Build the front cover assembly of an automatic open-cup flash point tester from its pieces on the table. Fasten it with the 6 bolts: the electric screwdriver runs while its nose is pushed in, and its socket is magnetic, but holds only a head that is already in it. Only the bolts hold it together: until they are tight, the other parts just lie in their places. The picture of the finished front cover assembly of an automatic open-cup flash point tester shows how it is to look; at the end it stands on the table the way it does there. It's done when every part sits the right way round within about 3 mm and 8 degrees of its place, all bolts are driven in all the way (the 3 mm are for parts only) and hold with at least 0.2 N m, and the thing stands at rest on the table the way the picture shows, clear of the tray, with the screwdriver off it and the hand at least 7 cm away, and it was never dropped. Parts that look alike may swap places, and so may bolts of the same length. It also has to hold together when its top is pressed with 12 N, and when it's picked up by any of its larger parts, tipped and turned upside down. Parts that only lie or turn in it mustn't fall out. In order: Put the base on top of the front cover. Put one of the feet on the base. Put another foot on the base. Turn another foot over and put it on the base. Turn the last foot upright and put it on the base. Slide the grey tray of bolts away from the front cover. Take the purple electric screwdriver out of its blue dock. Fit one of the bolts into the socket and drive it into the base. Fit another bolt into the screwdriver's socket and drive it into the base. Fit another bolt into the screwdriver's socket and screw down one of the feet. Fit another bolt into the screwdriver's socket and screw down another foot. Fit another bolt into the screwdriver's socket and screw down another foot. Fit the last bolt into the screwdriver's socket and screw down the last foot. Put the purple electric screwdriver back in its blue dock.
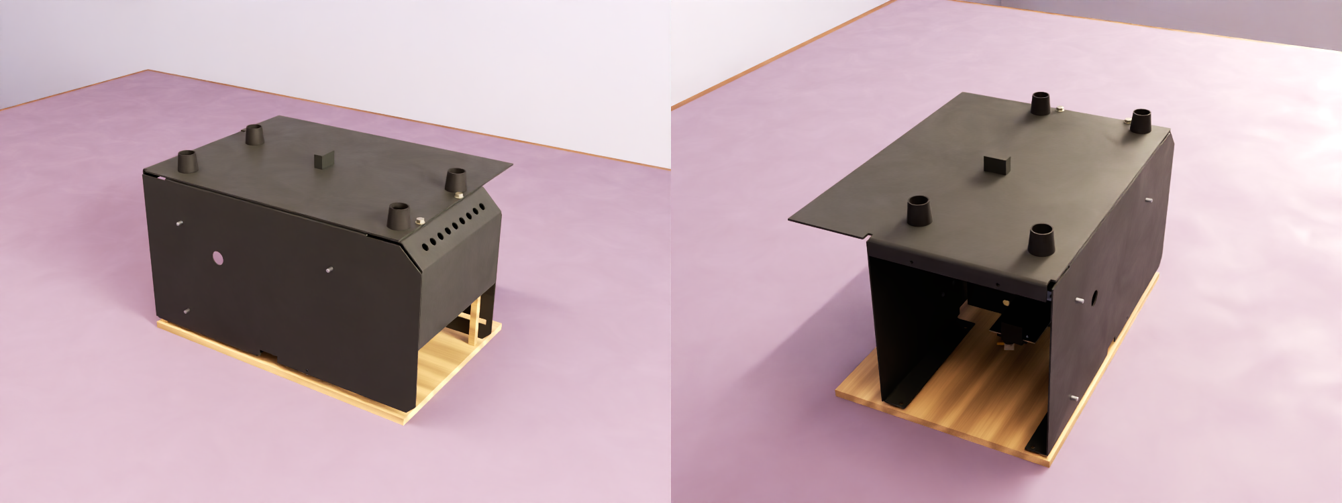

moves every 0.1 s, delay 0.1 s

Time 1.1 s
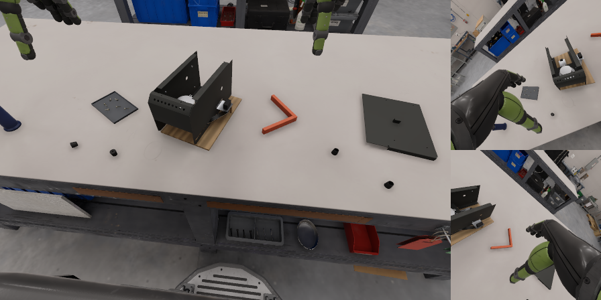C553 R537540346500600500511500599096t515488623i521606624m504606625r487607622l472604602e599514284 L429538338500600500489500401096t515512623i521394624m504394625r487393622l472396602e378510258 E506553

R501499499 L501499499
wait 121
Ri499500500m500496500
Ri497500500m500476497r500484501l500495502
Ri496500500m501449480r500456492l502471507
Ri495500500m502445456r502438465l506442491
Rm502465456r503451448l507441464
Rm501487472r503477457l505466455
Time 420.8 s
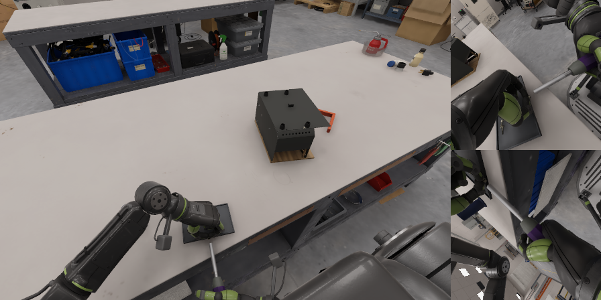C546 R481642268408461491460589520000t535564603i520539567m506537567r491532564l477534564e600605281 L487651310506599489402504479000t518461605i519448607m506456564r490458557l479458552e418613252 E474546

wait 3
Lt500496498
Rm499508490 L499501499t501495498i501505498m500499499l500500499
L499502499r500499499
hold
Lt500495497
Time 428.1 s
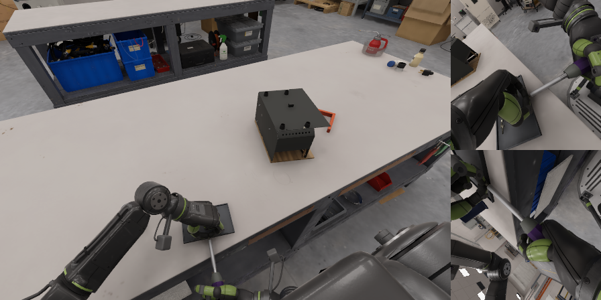C546 R480642270408461491460589520000t534564603i520539567m505537567r491532564l477534565e599605282 L487651310506599489402504479000t519461605i519448607m506456567r490459560l479460554e418613252 E474546

R501499492i501507490l500507480
Rl500507481 Lm500500501
Rm500508489l500507480
Rl500507481 Lr500500501
Rl500507480
Rl500507481
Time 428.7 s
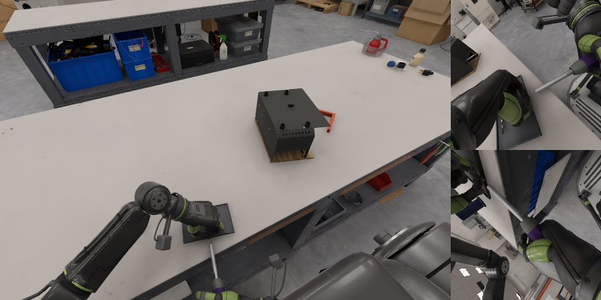C546 R481642268408461491460589520000t534564603i520539567m506537567r491532564l477534564e599605281 L487651310506599489402504479000t519461605i519448607m506456568r490459561l479460555e418613252 E474546

Rl500507480
Rl500507481
Rl500507480
Rl500507481
Rl500507480
Rl500507481
Rl500507480
Rl500507481
Rr498510487l500507480 L500500498t500497498i500502499m500500499r500500498l500500499
Rl500507481 L500499498m500499498
Rl500507480 L499497499t500496498r500500497l500499498
Rl500507481 L499497499m500499498r499499498
Rl500507480 L499497499m500500498
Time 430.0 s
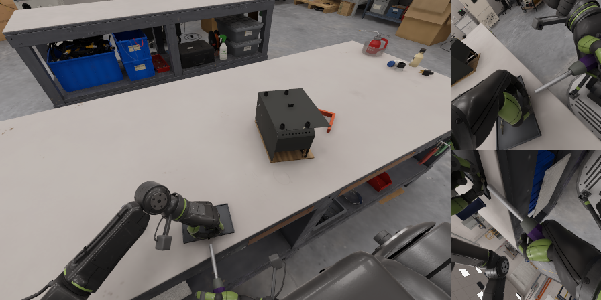C546 R481642268408461491460589520000t534564603i520539567m506537567r491532565l477534565e599605281 L487650310506599489402504479000t518460605i519447607m506455566r490459559l478459553e417613252 E474546

Rl500507481 L499499498r500499499l500500499
Rl500507480 L499500498
Ri501508491l500507481 L500501499
Rl500507480 L500502499
Rl500507481
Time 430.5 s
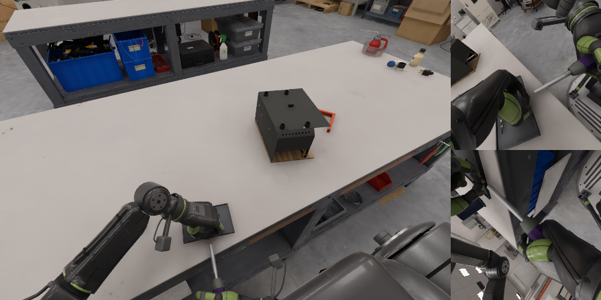C546 R481642268408461491460589520000t534564603i520539567m506537567r491532565l477534565e599605281 L487651309506599489402504479000t518460605i519447607m507456565r490458558l478459552e417613252 E474546

Rm499509490l500507480
Rl500507481
Rl500507480
Rl500507481
Rr499510486l500507480
Rl500507481 L499501499i501504499
Rm500508490l500507480 L499502500t500495497i501505498m500500499r499499499
Rl500507481 L500503500l500499499
Rl500507480 Lm500499498r500499498
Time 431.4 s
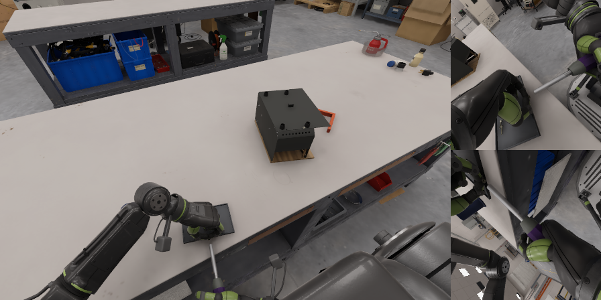C546 R481642268408461491460589520000t534564603i520539567m505537567r491532565l477534565e599605281 L487651309506599489402504479000t518461605i519448607m507456564r490457557l478459552e418613252 E474546

Ri500507491l500507481
Rl500507480 Lr500500499
Rl500507481
Rl500507480
Rl500507481
Rl500507480
Rl500507481
Rl500507480
Rl500507481
Rm500508489l500507480
Rl500507481
Rl500507480
Rl500507481
Rl500507480
Rl500507481
R499499502l500507480
R498499505l500507481
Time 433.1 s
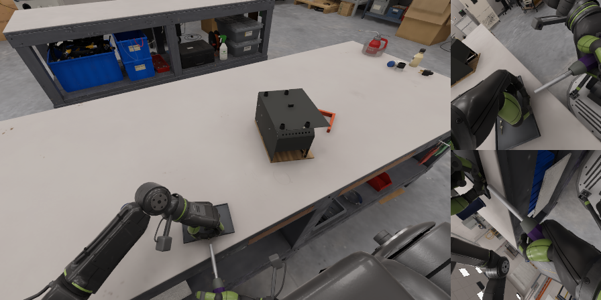C546 R481642268408461491460589520000t534564603i520539567m506537567r491532564l477534565e599605281 L487651310506599489402504479000t518461605i519448607m507455563r490457556l478458551e418613252 E474546

R498500506l500507480
R498500506l500507481
R499500504l500507480
R499500503i501507490l500507481
R499500502l499507480
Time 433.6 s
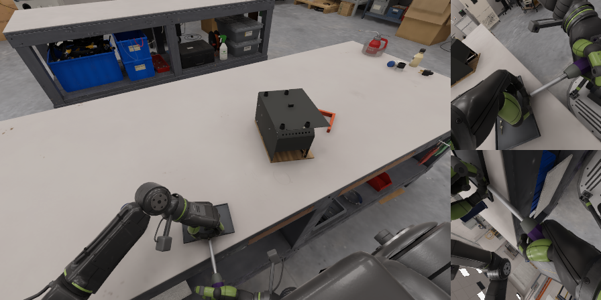C546 R480642271408461491460589520000t534564603i520539567m506537567r491532564l477534564e599605283 L487651310506599489402504479000t518461605i519448607m507455563r490457556l478458551e418613252 E474546

R499499502m499508490r498510486l500507481
R499499502l500507480
R498499503l500507481
R498499504l500507480 L499503499
R498499506l500507481
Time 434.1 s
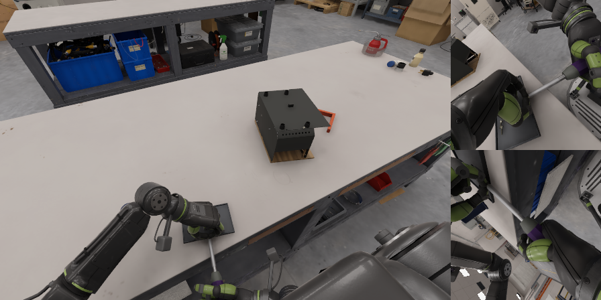C546 R480642272408461491460589520000t534564603i520539567m505537567r491532564l477534564e599605283 L487651310506599489402504479000t518461605i519448607m507455563r490457556l478458551e418613252 E474546

R497500509l500507480
R496500510l500507481
R497499508l500507480
Rl500507481
Rl500507480
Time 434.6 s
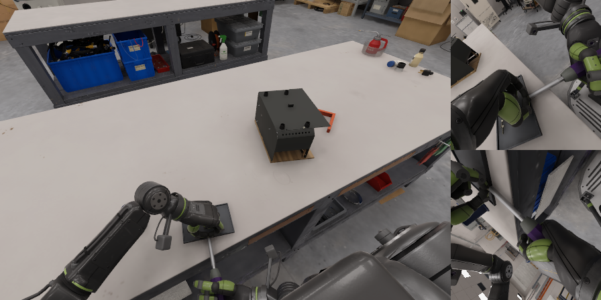C546 R479643274408461492461590520000t534564603i520539567m505537567r490532564l477534564e598606284 L487651310506599489402504478000t517461605i519448607m507455563r490457556l478458551e418613252 E474546

R498498505l500507481
Rl500507480
Rr499510486l500507481 Lt502494497
R499498502l500507480
R500498500m500509490l501507481 Lt502494498
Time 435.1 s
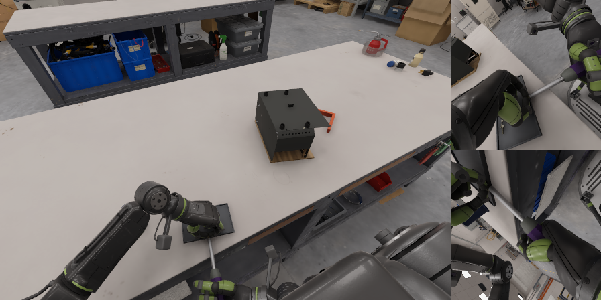C546 R479643274408461493461590520000t534564603i520539567m505537567r491532564l477534564e598606283 L487651310506599489402504478000t517461605i519448607m507455563r490457556l478458551e418613252 E474546

R500497499l500507480
R501497498i500508491l500507481
R501498498l500507480 Lt501496498i500502499m500501501
Rl500507481 Lm500501502r500501502l501501501
Rl500507480 Lm500501503l501501502
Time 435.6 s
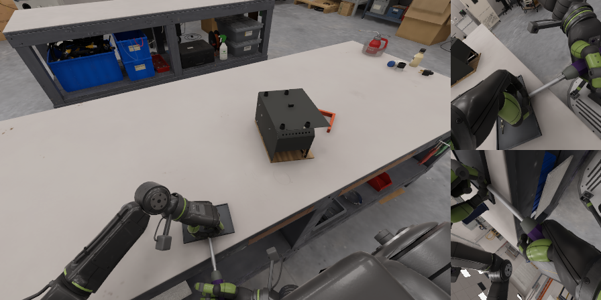C546 R480642272408461492460590520000t534564603i520539567m505537567r491532564l477534564e599605283 L487651310506599489402504479000t518460605i519447607m507455564r490457556l478458551e418613252 E474546

R499499499l500507481 Lr500501502
Rl500507480 Lm500500502
Ri501507491l501507481 Lr500500501
Rl500507480 Lt502497499
Rl500507481
R500499499l500507480
R501499497l500507481
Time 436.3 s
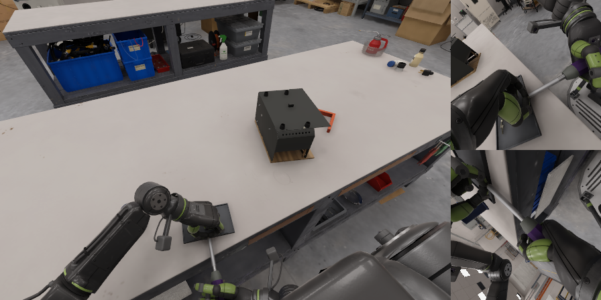C546 R480642272408461491460589520000t534564603i520539567m505537567r491532564l477534564e599605283 L487651310506599489402504479000t518460605i519447607m507456566r490458559l479459553e418613252 E474546

Rl500507480
Rl500507481 Lt501496498
Rl500507480 Li501504499m500500499r500500499
Rl500507481 Lt501495498l500500499
Rm500508489l500507480 Lm500499498r500499498
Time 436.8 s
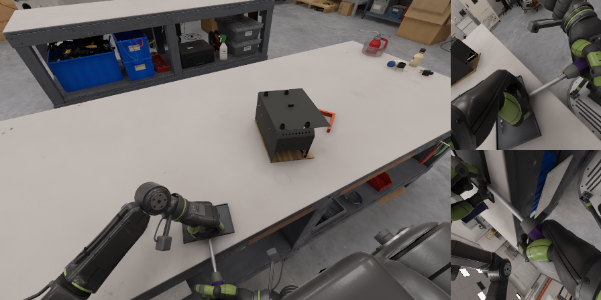C546 R480642271408461491460589520000t534564603i520539567m505537567r491532564l477534564e599605283 L487651310506599489402504479000t519460605i519447607m507456566r490458559l479459553e418613252 E474546

Rl500507481 Lm500499498r500499498l500499498
Rl500507480 Lt500496498i500503499
Rl500507481 Lt500497499i500502500
Rl500507480 Ll500500501
Rl500507481 Lt500498499m500501501r500501501l501501501
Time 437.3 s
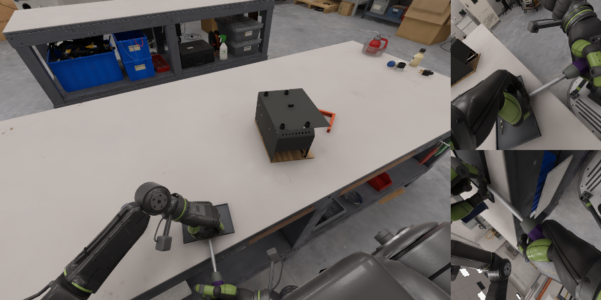C546 R480642271408461491460589520000t534564603i520539567m506537567r491532564l477534564e599605283 L487651310506599489402504479000t519460605i519448607m507455564r490457557l478458551e418613252 E474546

Rl500507480 Li500501500m500501502r500501502l501501502
Rl500507481 Lm500501503r500501502
Rl500507480 L499503498r500500502l500501502
Rl500507481 Lt500498500m500500502
R500499497l500507480 Lr500500502
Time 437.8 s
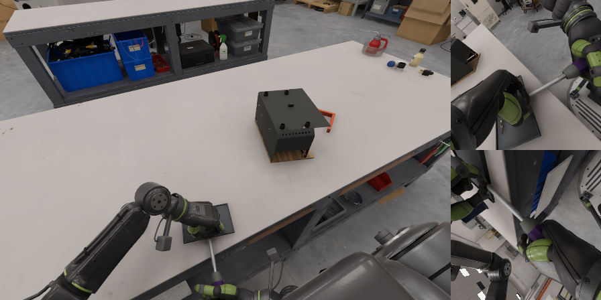C546 R480642271408461491460589520000t534564603i520539567m506537567r491532564l477534564e599605283 L487651310506599489402504479000t519461605i519447607m507456566r490458559l479459553e418613252 E474546

R501499494l500507481 Lm500500502
R501499492l500507480 Lt500499500r500501501l501500501
R501499491l500507481
R501499493i501507490l500507480
Rl500507481
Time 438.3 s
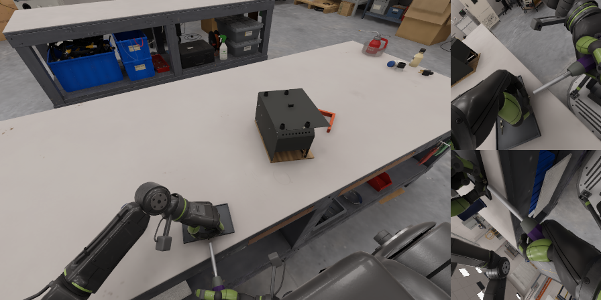C546 R481642268408461491460589520000t534564603i520539567m506537567r491532564l477534564e599605281 L487651310506599489402504479000t519460605i519447607m507456568r490459561l479460555e418613252 E474546

Rl500507480
Rl500507481
Rl500507480
Rl500507481
Rm499509490l500507480
Rl500507481
Rl500507480
Rl501507481
Ri500508491l500507480
Rl500507481
Rl500507480
Rl500507481
Rl500507480 L499502498t500497499i500502500
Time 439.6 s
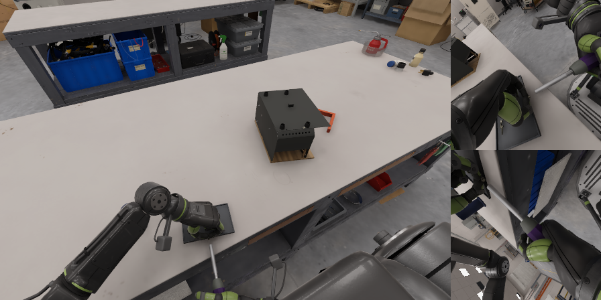C546 R481642268408461491460589520000t534564603i520539567m505537567r491532564l477534564e599605281 L487651310506599489402504479000t519461605i519447607m507456569r490459561l479460555e418613252 E474546

Rl500507481 L499501498m500500498r500499499l500500499
Rl500507480 L499499498m500500497r500499498l500499498
Rl500507481 L499498498i500503499
Rl500507480 Lr500499498
Rl500507481 L500498498t500496498m500499499l500500499
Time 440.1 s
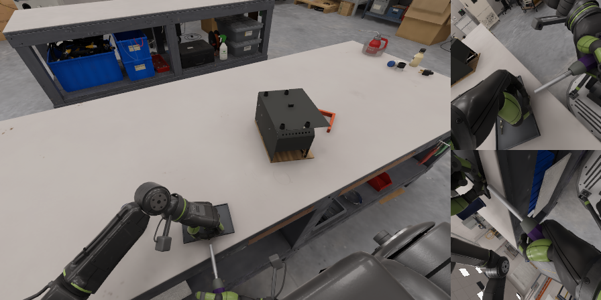C546 R481642268408461491460589520000t534564603i520539567m505537567r491532564l477534564e599605281 L487650309506599489402503479000t518460606i519448607m507456566r490458559l479459553e417613252 E474546

Rl500507480 L500499498r500500498
Rl501507481 L499501499
Rl500507480 L499501499m500500499
Rm500508490l500507481 L500502499
Rl500507480
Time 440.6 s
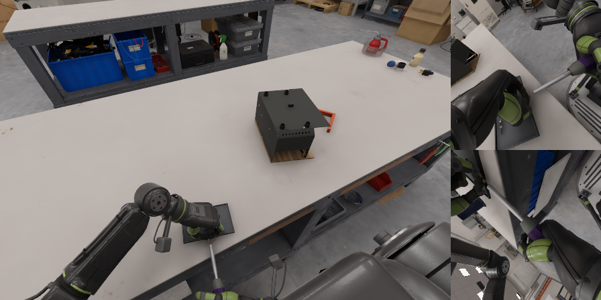C546 R481642268408461491460589520000t534564603i520539567m505537567r491532564l477534564e599605281 L487651309506599489402504479000t518460605i519448607m507455564r490458557l479459552e417613251 E474546

Rl500507481
Rl500507480
Rl500507481
Ri501507490l500507480
Rl500507481
Rl500507480 Lt501495497i501504498
Rl500507481 L500503500t501494497i501505498m500500499r499499499l500499499
Rm500508489l500507480
Rl500507481 L500503499
Rl500507480
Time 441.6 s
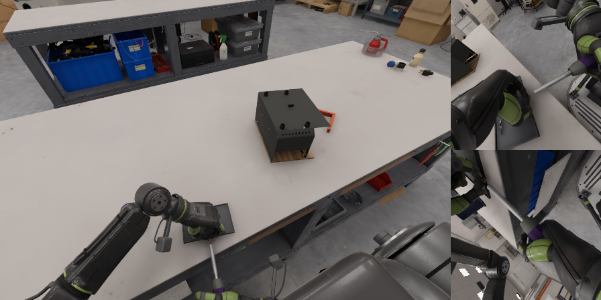C546 R481642268408461491460589520000t535564603i520539567m506537567r491532564l477534564e600605281 L487651309506599489402504479000t518461605i519448607m507455563r490457557l478458551e418613252 E474546

Rl500507481
Rl500507480 Lr500500499
Rl500507481
Rl500507480
Rl500507481
Rl500507480
Rl501507481
Ri501508491l500507480
Rl500507481
Rm499509490l500507480
Rl500507481
Rl500507480
Rl500507481
R499500501l500507480
R498500504l500507481
R498500505i500508491l500507480
R498500505l500507481
R499500504l500507480
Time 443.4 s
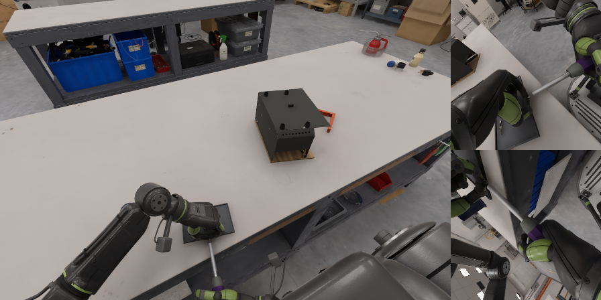C546 R480642269408461491460589520000t535564603i520539567m505537567r491532564l477534564e599606282 L487651309506599489402504479000t518461605i519448607m507455563r490457556l478458551e418613252 E474546

R499499503l500507481
R500499502l500507480
R500499502l500507481
R499499502l500507480
R499499502l500507481
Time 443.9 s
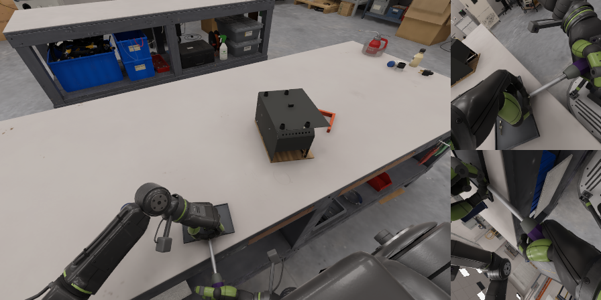C546 R480642271408461491460589520000t534564603i520539567m505537567r491532564l477534565e599605283 L487651309506599489402504479000t518461605i519448607m507455563r490457556l478458551e418613252 E474546

R498500503l500507480
R498500505l501507481
R497500508l500507480
R497499509i501507490l500507481
R497499508l500507480
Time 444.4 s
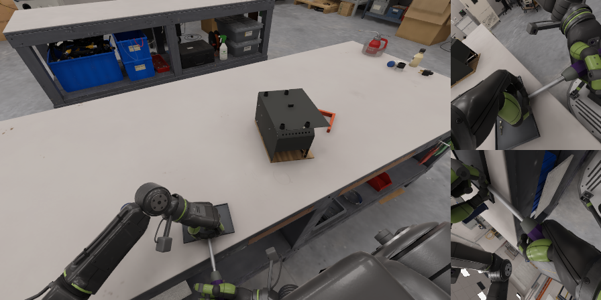C546 R479643273408461491460589520000t534564603i520539567m505537567r491532564l477534564e598606283 L487651310506599489402504479000t518461605i519448607m507455563r490457556l478458551e418613252 E474546

Rm500508489l501507481
R499499504l500507480
Rl500507481
Rl500507480
Rl501507481
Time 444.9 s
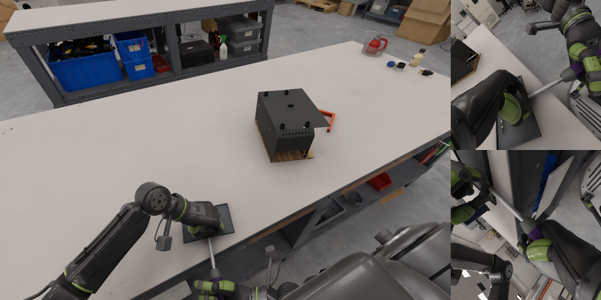C546 R479642273408461492461590521000t534564603i520539567m505537567r491532564l477534564e598606283 L487651310506599489402504478000t518460605i519448607m507455563r490457556l478458551e418613252 E474546

R499499502l500507480
R500499499l500507481
R501499498l500507480
R501499498l500507481 Lt502495498i501504498
R501499498l500507480
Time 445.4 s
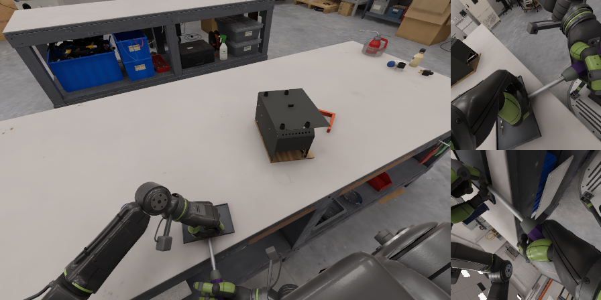C546 R480642272408461492460589521000t534564603i520539567m505537567r491532564l477534564e599606283 L487651310507599489402504479000t518460605i519448607m507455563r490457556l478458551e418613252 E474546

R501499497l501507481
Rl500507480 Li500504498
Rl500507481 Lr500500501
Rl500507480
R499499499l500507481
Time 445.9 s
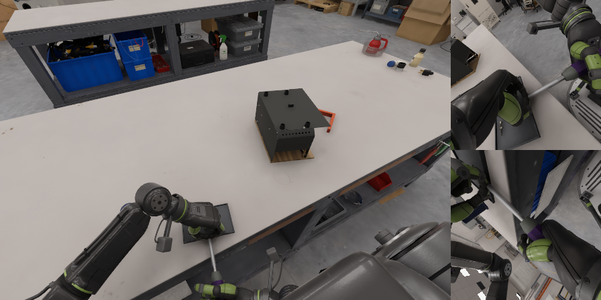C546 R480642272408461491460589520000t535564603i520539567m505537567r491532564l477534564e599605283 L487651309507599489402504479000t518460605i519448607m507455563r490457556l478458551e418613252 E474546

Rl500507480
Rl500507481
Rm500509490l500507480
Rl500507481
R499500500l500507480 Lt501496498
Rl500507481 Lt500498499i500502499
Rl500507480 Lt500501500i500499500
Rl500507481 Lt500503500i500497500
Rl500507480 Lt500505501i499496500
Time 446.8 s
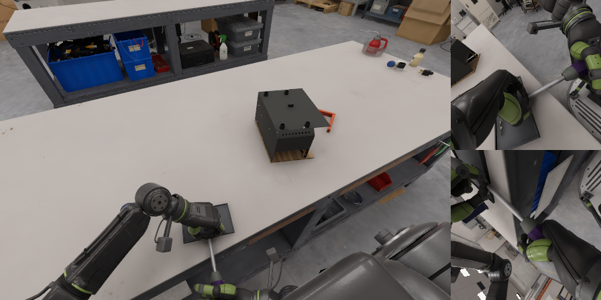C546 R480642272408461491460589521000t535564603i520539567m506537567r491532564l477534564e599605283 L487651309506599489402504479000t518461605i519447607m507455563r490457557l478458551e418613252 E474546

Rl500507481
Rl500507480 Lt500504501
Ri500508491l500507481 Lt500504502i499497502
Rl500507480 Li499497502
Rl500507481 Lt500507503i499493502m500501505r500500503l501502502
Rl500507480 L499501499t500507503i499492502m500500506r500500504l500501503
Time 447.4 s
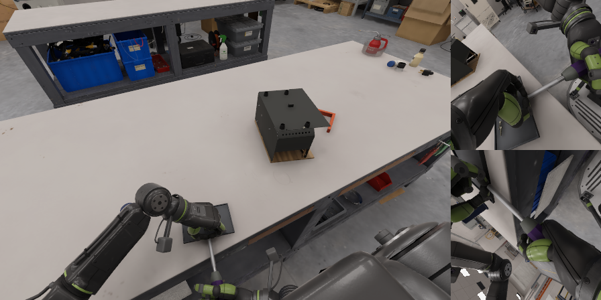C546 R480642272408461491460589520000t534564603i520539567m506537567r491532564l477534564e598605283 L487651309506599489402504479000t518464604i519444606m507456564r490457557l478459552e418613252 E474546

Rl500507481 L498499499t500509504i498490503m500500506r500500504l501502506
Rl500507480 L498498499t500508503i499493502m499500506r500502506
Rm499508490l501507481 L498494500t500507502m499501505r500503504l500500503
Ri501507491l500507480 L498488502t500499500i500502499r500502504l500500503
R500498497l500507481 L499484504t500493497i501507497m500500499r501500500l500500501
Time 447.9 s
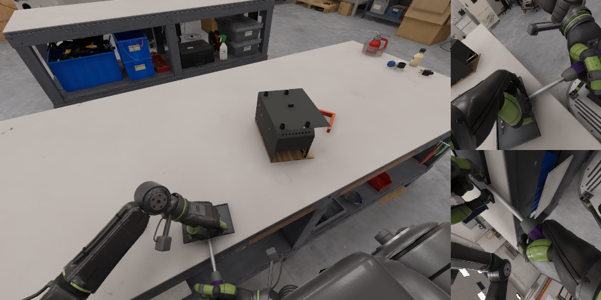C546 R480642272408461491460589520000t534564603i520539567m505537567r491532564l477534564e599605283 L487649309506599489402503479013t518473608i517434609m506457573r490460564l479460558e417613252 E474546

R501496494l500507480 L499484504t500490496i501509496m500500497r500500497l500500498
R502495491l500507481 L499489503t500493497i501507497r500500497l501500497
R502494489l500507480 L499495500m500500497r500500497
R501495492l500507481 Lt500499500i500501500m500500497r500500497l501499498
R500497496l500507480 L499499499t500504502i499496502m500501503r500499503l500500503
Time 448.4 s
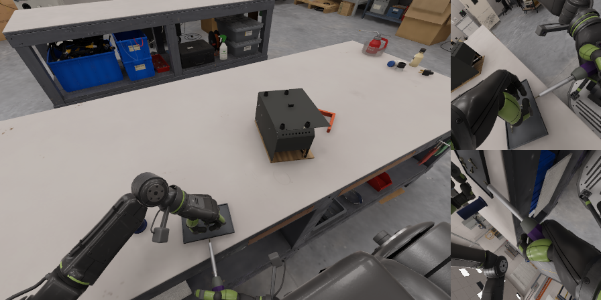C546 R481640268408461491460589520000t534564603i520539567m505537567r491532564l477534564e600605280 L486644311506599489402504479000t518463604i519443605m506457569r490460561l479460556e417611254 E474546

Rl500507481
Rl500507480 Lt500504502i499496502l500500503
Rl501507481 Lm500499502r500500502l500500501
Rl500507480 Ll500501501
Rl500507481 Lm500499501
Rl500507480 Lm500499501
